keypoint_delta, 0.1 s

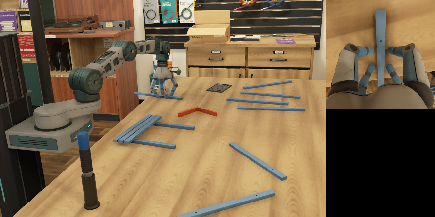R -25 622 2062, 0 100 0, -97 0 -26, 58, tips 0 -39 158, 39 0 157, 0 38 157, -39 0 157. Base. Camera 1400, -2 32 95, 100 5 0

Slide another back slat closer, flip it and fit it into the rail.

R500498500496500499504500501t500500500i500500500m500500500r500500501 B500500500
